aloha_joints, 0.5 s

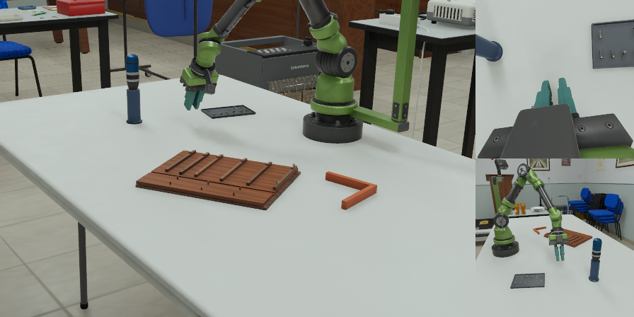R joints -2 29 -41 121 -22 26 68, 287 -296 64, -3 -47 -88, -100 7 -1, 15. Camera 1341 1396 598, -55 -76 -33, -81 58 2
[-0.037, 0.506, -0.723, 2.114, -0.385, 0.450, 1.190, 0.16]

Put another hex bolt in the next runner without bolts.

[-0.099, 0.743, -1.040, 2.254, -0.372, 0.081, 1.442, 0.16]
